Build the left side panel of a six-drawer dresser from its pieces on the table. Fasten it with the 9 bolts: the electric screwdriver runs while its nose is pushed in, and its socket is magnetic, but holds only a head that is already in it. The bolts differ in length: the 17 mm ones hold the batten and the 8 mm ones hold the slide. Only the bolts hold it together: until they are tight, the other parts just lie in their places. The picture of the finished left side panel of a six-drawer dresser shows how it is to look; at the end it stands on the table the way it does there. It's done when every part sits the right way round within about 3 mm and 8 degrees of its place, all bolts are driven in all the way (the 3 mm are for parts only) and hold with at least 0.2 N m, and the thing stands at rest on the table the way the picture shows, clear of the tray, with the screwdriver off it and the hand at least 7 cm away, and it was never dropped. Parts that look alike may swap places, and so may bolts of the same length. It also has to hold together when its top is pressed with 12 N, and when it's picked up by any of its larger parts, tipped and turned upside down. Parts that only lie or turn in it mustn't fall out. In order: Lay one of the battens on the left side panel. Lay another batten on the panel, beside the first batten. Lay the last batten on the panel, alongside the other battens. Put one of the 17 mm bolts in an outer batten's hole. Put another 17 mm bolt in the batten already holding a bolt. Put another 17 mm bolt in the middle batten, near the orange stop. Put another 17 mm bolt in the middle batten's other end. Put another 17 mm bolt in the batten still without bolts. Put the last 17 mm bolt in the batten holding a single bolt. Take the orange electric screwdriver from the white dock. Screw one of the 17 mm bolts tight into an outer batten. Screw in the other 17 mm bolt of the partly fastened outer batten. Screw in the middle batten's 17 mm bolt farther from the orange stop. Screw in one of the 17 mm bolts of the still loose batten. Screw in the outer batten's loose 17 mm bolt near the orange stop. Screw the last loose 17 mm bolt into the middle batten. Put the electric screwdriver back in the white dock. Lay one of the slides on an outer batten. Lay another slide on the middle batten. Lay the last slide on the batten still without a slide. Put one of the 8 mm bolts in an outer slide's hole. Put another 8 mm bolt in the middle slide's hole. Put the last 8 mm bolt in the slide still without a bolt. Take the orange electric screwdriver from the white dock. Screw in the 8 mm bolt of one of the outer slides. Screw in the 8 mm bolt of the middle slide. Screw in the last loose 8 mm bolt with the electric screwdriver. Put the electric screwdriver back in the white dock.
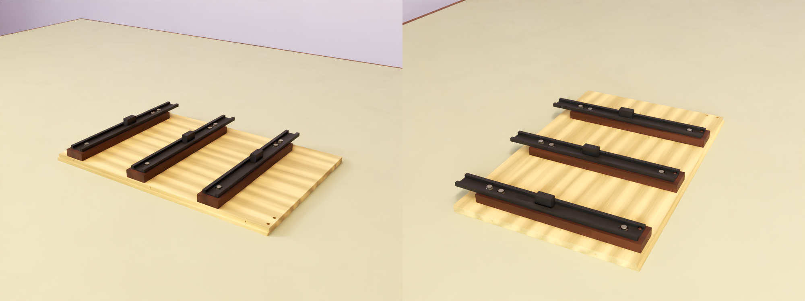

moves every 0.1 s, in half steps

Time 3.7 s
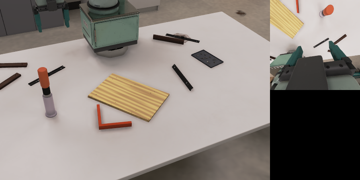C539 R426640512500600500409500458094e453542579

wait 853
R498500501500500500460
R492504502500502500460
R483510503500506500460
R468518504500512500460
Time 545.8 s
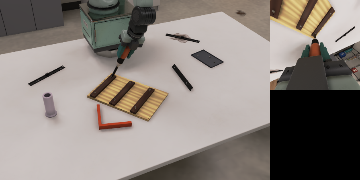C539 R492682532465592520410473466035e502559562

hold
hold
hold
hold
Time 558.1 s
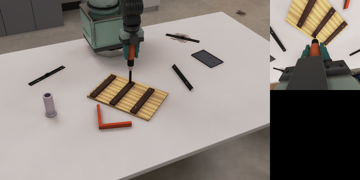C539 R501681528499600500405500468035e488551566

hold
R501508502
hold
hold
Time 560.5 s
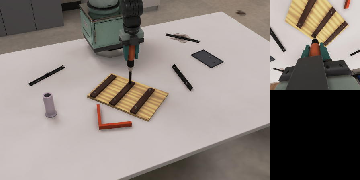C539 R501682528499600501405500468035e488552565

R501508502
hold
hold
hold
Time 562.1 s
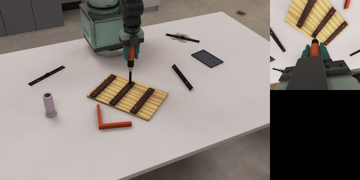C539 R501682528499600500405499468035e488552565

hold
hold
hold
R500506500
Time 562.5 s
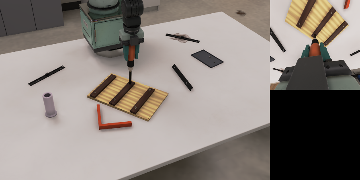C539 R501682528499600500405499468035e488552564

R500502500
R504500500503500501500
R511500496504500507500
R518500492507500512500
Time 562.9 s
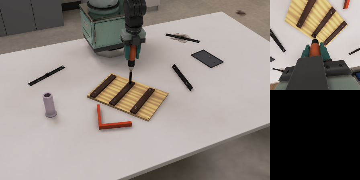C539 R503681527495600502405496468035e489552565

R524502486509502516500
R528506484511502519500
R530506484512502521500
R530508484511500519500
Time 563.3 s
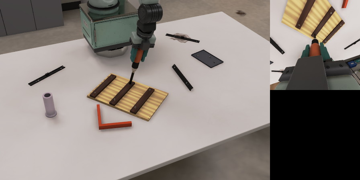C539 R508682524479597511406484469035e501558562

R527510483512500518500
R527510483512498518500
R524508486509498516500
R521502488506498510500
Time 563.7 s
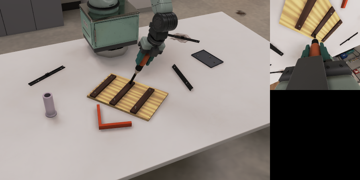C539 R514683521466592520410473466035e510567558

R514494492503500505500
R505490497
R503490498
hold
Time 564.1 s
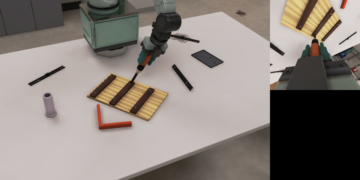C539 R515682520465591520410473466035e511569558

R502496499
hold
hold
hold
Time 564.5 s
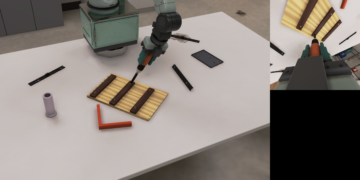C539 R515682520465591520410473466035e511568558

hold
hold
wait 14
R500494500
R502490499499500498500
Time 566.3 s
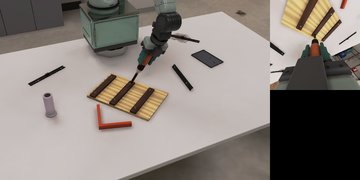C539 R515682520465591520410473466035e511568558

R505484497497500495500
R510478494494500490500
R516472491490502483500
R522468486486502478500
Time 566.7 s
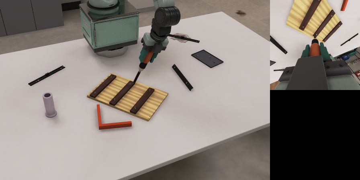C539 R517678519472595516408478467035e508564560

R524472482484500475500
R523480483484500472500
R521488484485500474500
R520498487487498477500
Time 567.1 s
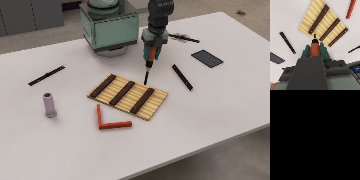C539 R522673515491600505405493469035e500557563

R514504492493498483500
R509506495496498489500
R505506497
R501504497
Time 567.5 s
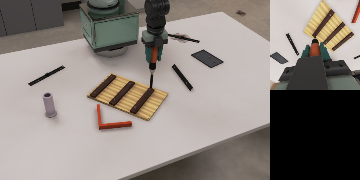C539 R524675514500600501405500468035e498557562

R499502498
hold
hold
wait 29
R499500503
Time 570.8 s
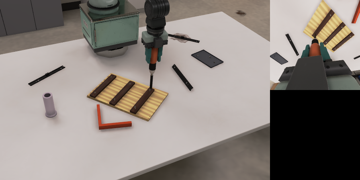C539 R524676514500600501405500468035e498557562

R499502503
R498504505
R497506506
R496506505
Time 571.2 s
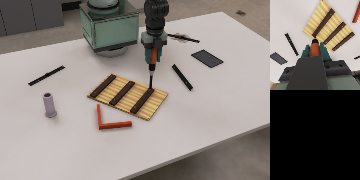C539 R524677515500600501405500468035e498557562

R497506504
R499506503
R498504501
R500502500
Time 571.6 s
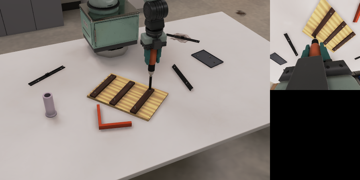C539 R523678515500600501405500468035e498558561

R500502500
R500502500
hold
hold
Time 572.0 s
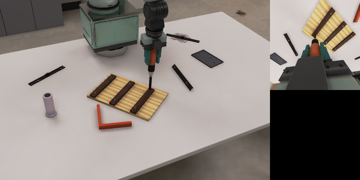C539 R523679515500600501405500468035e498558561

hold
hold
hold
hold
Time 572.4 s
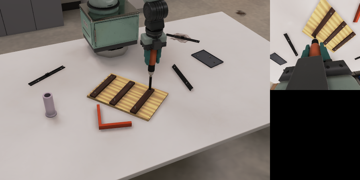C539 R523679515500600501405500468035e498558561

hold
hold
hold
R500502500
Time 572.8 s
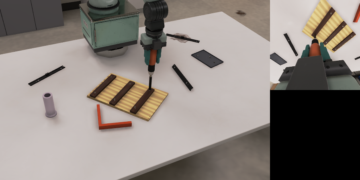C539 R523679515500600501405500468035e498558561

R500504500
R500506500
R500506500
R500506500
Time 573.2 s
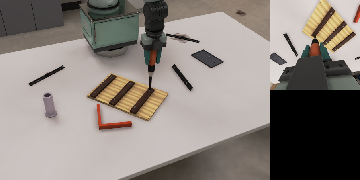C539 R523679515500600501405500468035e498558561

R501508502
hold
hold
R500506500
